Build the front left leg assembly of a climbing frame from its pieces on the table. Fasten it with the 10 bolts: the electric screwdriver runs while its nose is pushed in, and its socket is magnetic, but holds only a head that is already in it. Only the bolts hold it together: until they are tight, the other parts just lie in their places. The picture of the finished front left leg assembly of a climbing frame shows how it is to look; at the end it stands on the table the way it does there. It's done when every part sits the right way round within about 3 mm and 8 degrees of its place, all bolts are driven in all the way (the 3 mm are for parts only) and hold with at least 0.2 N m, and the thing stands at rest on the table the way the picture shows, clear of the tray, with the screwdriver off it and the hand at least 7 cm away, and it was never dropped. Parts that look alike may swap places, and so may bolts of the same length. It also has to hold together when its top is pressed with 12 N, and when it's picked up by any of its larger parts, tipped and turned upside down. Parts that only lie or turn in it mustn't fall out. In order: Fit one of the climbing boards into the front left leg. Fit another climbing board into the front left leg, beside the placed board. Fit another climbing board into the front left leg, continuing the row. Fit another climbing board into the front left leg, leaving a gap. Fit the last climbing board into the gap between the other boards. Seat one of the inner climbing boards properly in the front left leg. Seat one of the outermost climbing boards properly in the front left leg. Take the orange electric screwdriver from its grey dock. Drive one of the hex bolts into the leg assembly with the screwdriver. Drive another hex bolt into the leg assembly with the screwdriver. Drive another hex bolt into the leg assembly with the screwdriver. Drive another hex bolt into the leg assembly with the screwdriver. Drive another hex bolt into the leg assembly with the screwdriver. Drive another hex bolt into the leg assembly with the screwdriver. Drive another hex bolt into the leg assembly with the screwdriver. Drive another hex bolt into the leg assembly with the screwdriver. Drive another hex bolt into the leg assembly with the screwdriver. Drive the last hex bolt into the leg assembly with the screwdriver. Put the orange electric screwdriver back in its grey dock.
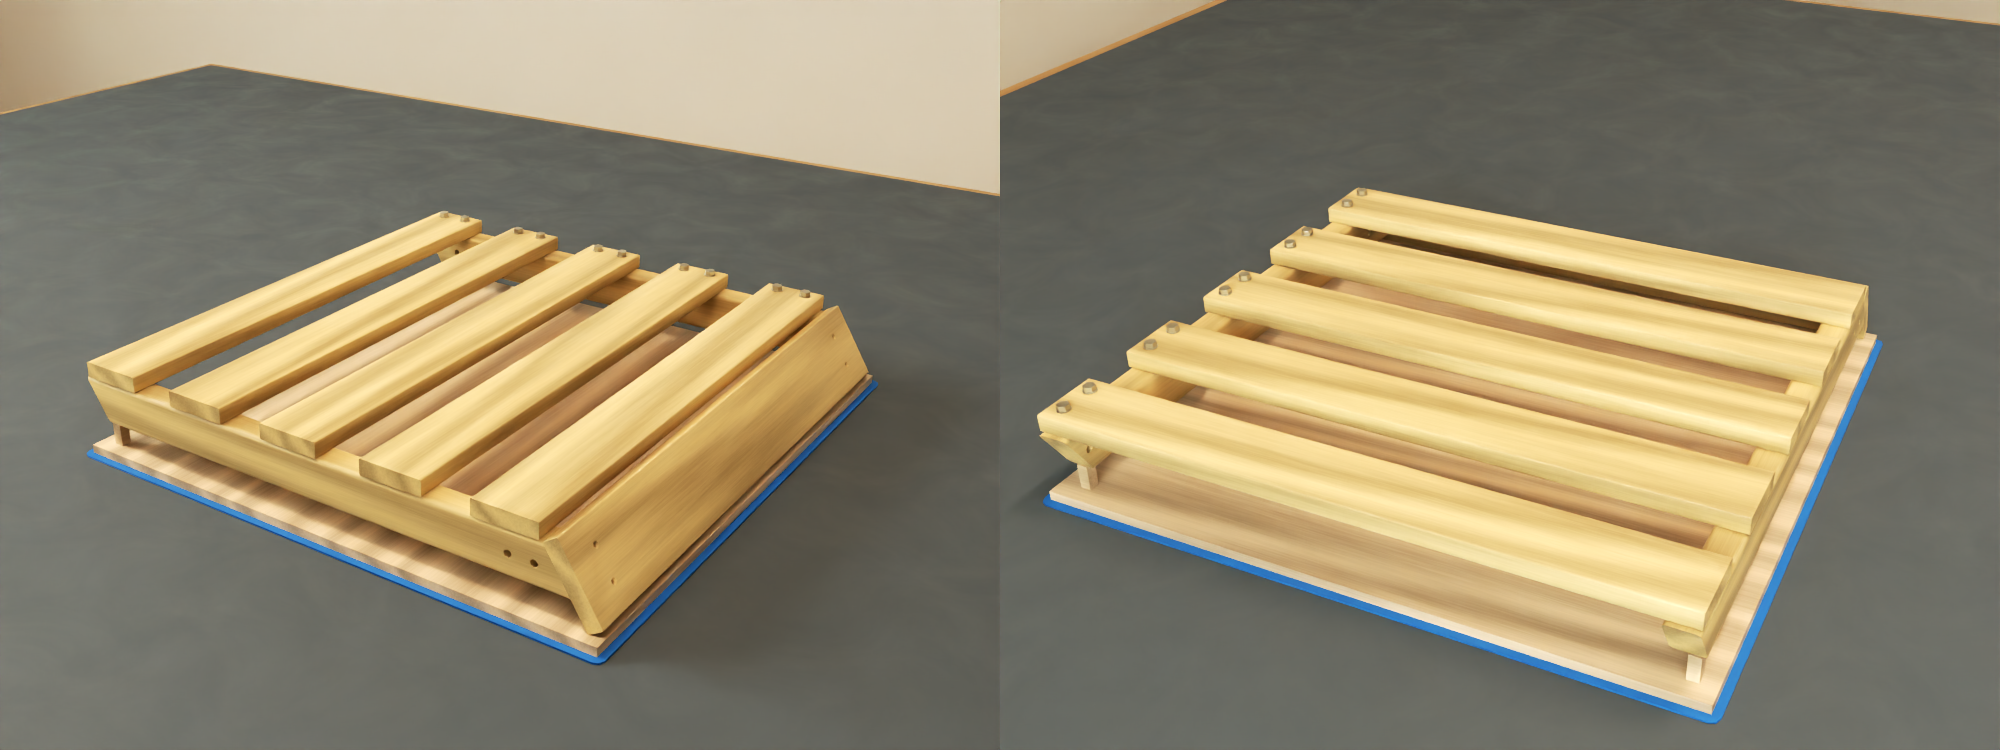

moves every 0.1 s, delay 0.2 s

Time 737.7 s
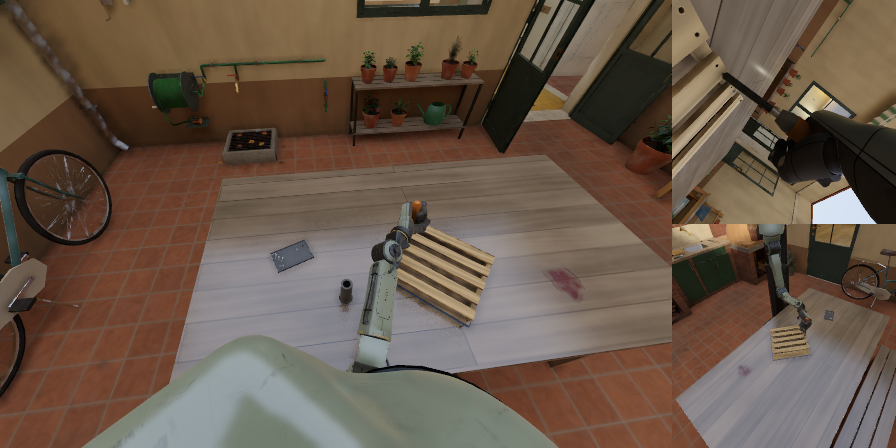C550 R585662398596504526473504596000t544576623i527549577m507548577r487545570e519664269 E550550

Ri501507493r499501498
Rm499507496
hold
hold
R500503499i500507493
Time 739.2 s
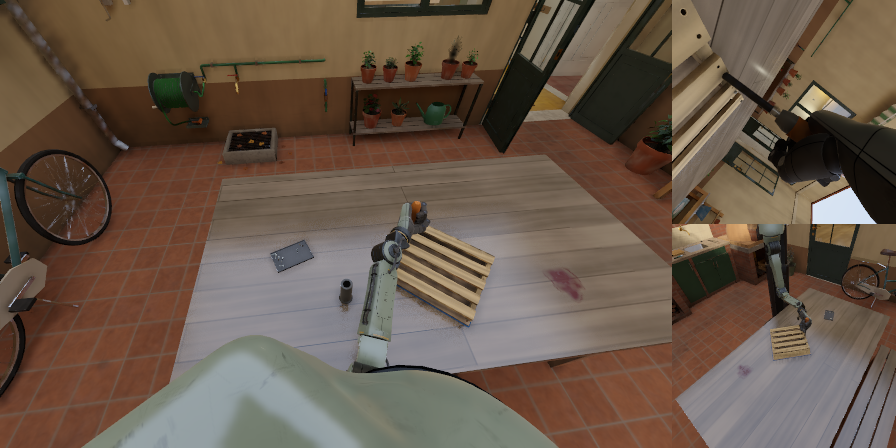C550 R585663398596503526474503596000t544576623i527549577m507548577r487545571e519664269 E550550

hold
hold
R501504499
hold
R500504500m500506496
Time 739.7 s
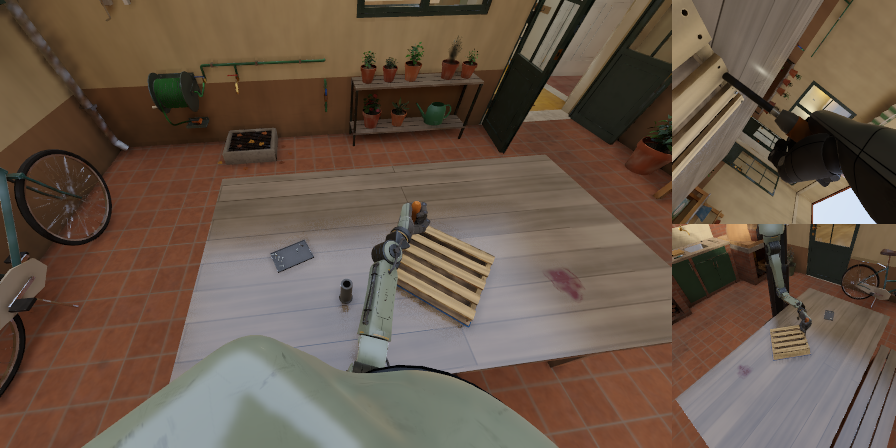C550 R585663398596504526473503596000t544576623i527549578m507549577r487545571e519664269 E550550

hold
hold
hold
Rm499506495r500501497
hold
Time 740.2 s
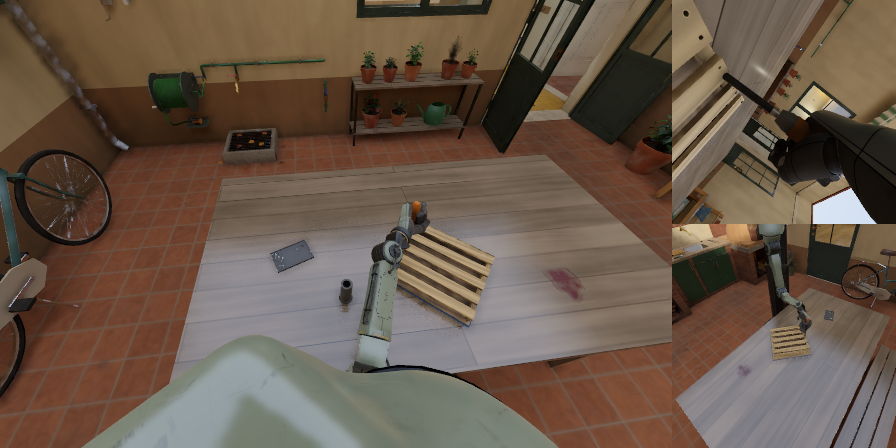C550 R585663398596504527473503596000t544576623i527549578m507548577r487545571e519664269 E550550

hold
hold
hold
hold
Rm500507496
